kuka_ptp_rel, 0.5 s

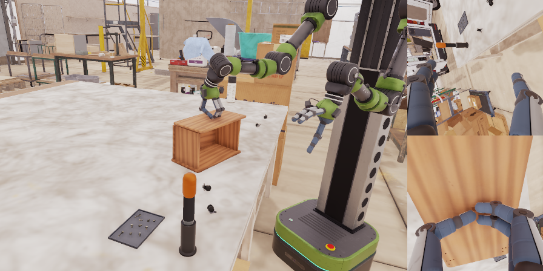R joints -4 41 56 -29 -90 -105, 712 -213 186, -5 17 -99, -27 95 17, 0, tips 0 -7 127, 12 9 131, -12 9 131. L joints 0 11 107 0 -104 0, 651 221 247, 80 0 -59, -59 0 -80, 126, tips 0 75 145, 12 -74 147, -12 -74 147. Torso joints 688. Base. Camera 1419 776 565, -52 -78 -35, -84 55 4

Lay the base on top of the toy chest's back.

R: PTP_REL {A1 0.56, A2 0.39, A3 -0.85, A4 0.06, A5 0.35, A6 0.13}
